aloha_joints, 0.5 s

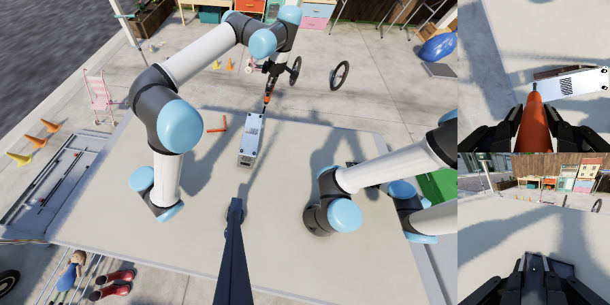R joints -90 14 144 120 37 46, 387 -658 38, 80 38 -47, 42 -91 -1, 23. L joints 34 26 57 84 89 -71, 545 -73 354, 0 -1 -100, -97 25 0, 42. Camera -95 12 846, 48 9 -87, 18 -98 0
[0.595, 0.453, 0.994, 1.458, 1.561, -1.233, 0.49, -1.569, 0.247, 2.508, 2.092, 0.646, 0.800, 0.26]

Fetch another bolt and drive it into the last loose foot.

[0.591, 0.447, 1.009, 1.467, 1.561, -1.238, 0.38, -1.569, 0.246, 2.508, 2.092, 0.646, 0.800, 0.26]
